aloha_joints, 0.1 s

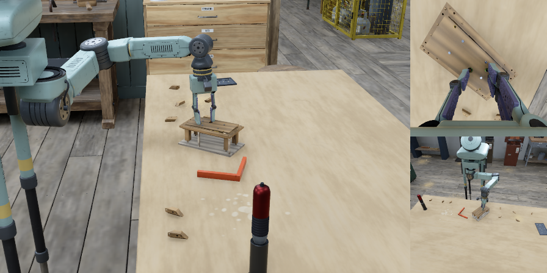R joints -77 99 83 96 78 92 63, 697 237 96, 4 -6 -100, -99 -13 -4, 39. Torso joints 581. Base. Camera 559 -1406 760, 8 91 -41, 100 -9 0
[-1.351, 1.724, 1.450, 1.675, 1.362, 1.613, 1.102, 0.32, 0.581, 0.000, 0.000, 0.000]

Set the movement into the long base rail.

[-1.355, 1.720, 1.452, 1.681, 1.365, 1.608, 1.101, 0.25, 0.581, 0.000, 0.000, 0.000]
